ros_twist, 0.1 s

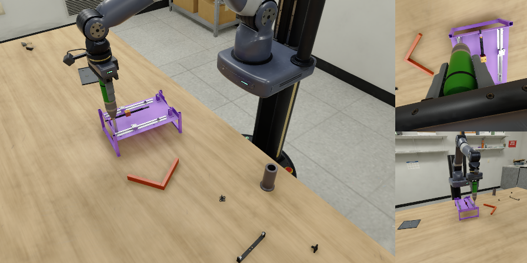R 649 -47 250, -1 0 -100, -2 -100 0, 37. Base. Camera 935 776 842, -46 -58 -67, -79 61 1

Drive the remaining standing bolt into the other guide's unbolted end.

twist: {linear: {x: -0.002, y: 0.002, z: -0.010}, angular: {x: 0.00, y: 0.00, z: 0.00}}
gripper: {position: 0.000}
cmd_vel: {linear: {x: 0.000, y: 0.000}, angular: {z: 0.00}}
